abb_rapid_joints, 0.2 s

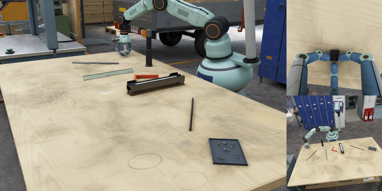R joints 61 56 56 11 62 42, 293 -586 3, 1 -1 -100, -31 -95 0, 20, tips 0 -20 132, 17 11 133, -13 7 131. Torso joints 155. Base. Camera 1171 1424 489, -43 -84 -34, -89 46 -1
MoveAbsJ [61.2,56.5,56.2,11.2,62.3,41.7], vmax, fine, tool0;
g_MoveTo 20.4;
Set_thumb [0.0,-19.8,132.5];
Set_index [16.6,10.7,132.9];
Set_middle [-13.0,7.5,130.6];
Set_torso [155.0];
Set_base [0.0,0.0,0.0];

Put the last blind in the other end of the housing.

MoveAbsJ [61.3,56.1,56.1,11.2,62.7,41.8], vmax, fine, tool0;
g_MoveTo 5.4;
Set_thumb [0.0,-17.3,131.5];
Set_index [13.9,7.4,131.2];
Set_middle [-12.9,7.3,130.6];
Set_base [-0.1,0.1,0.0];
